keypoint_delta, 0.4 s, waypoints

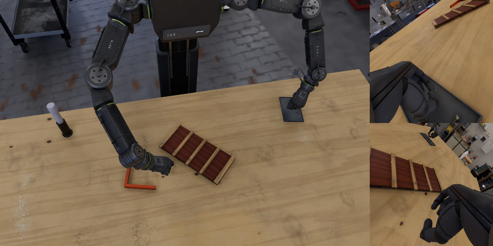R -81 1091 497, 0 100 1, 98 0 19, 12, tips 14 22 90, 14 56 92, 5 36 62, -8 34 55, -18 33 50. L 512 1170 871, -25 96 11, 40 0 92, 0, tips 15 -32 90, 16 -43 91, 5 -37 57, -9 -35 50, -18 -34 45. Base. Camera 1200, 1 84 55, 100 -1 0

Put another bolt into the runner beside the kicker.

R500500500t500500500i501501500m500500500r500500500l500500500 L488486494504503491503501492t500499500i500502499m500500501r500501501l500501501 B500500500
